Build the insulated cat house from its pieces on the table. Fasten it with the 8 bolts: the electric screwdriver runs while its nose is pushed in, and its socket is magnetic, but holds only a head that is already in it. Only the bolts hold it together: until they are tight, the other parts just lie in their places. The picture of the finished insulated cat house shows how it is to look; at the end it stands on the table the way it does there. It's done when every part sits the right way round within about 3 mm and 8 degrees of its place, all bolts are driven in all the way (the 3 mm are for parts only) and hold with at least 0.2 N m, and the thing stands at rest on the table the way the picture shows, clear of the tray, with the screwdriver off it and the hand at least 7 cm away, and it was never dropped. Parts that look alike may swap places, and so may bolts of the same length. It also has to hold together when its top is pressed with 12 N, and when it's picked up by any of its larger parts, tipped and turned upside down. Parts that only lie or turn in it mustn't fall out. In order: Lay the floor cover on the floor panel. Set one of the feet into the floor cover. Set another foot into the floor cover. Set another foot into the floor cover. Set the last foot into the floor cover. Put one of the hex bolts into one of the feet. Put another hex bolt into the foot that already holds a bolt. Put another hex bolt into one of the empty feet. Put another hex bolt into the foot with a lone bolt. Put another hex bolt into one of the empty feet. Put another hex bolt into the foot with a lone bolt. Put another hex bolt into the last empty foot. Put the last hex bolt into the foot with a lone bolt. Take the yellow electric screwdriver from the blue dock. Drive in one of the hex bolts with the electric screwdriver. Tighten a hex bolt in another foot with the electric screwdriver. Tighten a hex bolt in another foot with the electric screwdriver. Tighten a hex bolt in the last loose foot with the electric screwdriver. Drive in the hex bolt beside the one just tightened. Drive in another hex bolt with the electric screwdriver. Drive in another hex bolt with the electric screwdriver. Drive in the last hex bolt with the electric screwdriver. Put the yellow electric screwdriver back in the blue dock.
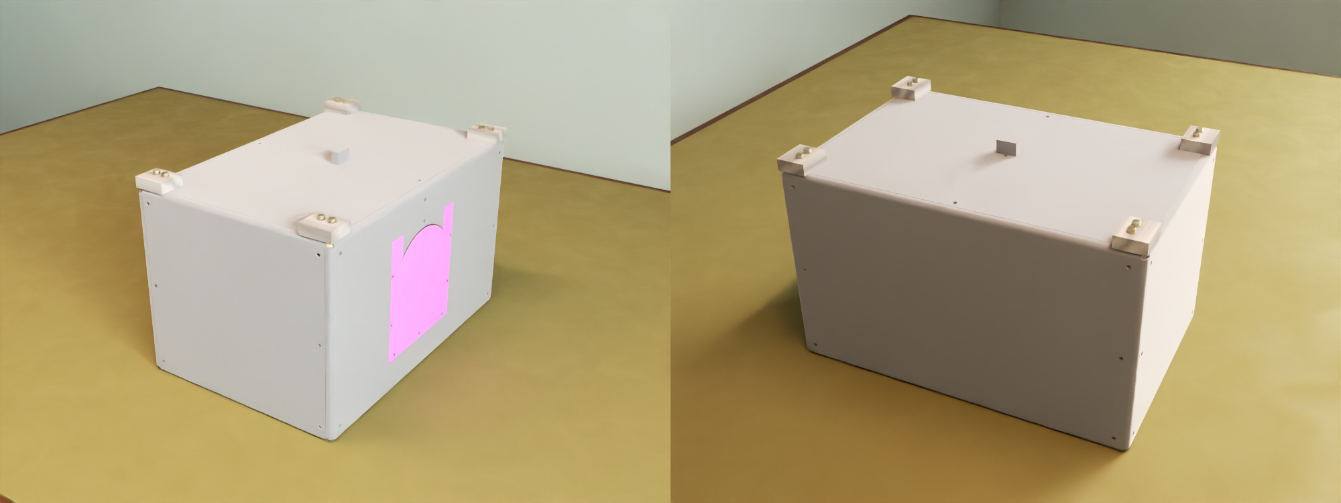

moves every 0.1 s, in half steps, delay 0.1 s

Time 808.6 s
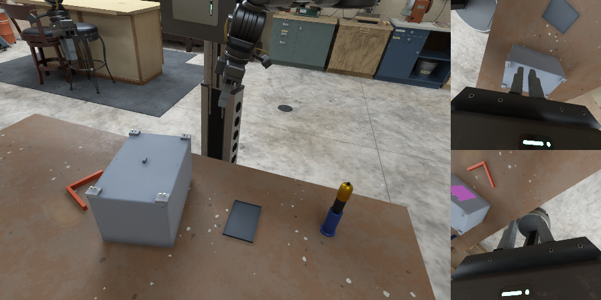C536 R357586500513597480427522564039e330507570 L500586417477597501501502400012e575510427

L511500483502486501505
L521500463506472502500
L530498445509460502505
L541500425513448503500
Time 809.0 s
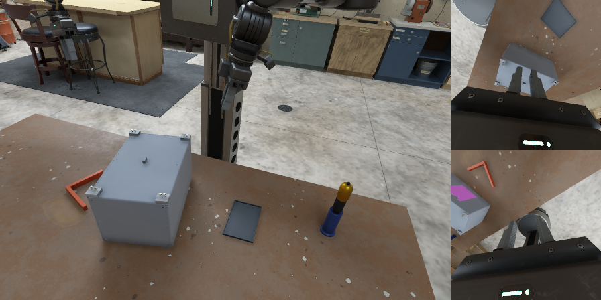C536 R357586500513597480427523564039e330507570 L504585410475597501519506402022e578511429

L549500413515438504505
L557502410515430504500
L561500411515428504506
L568500421516430506500
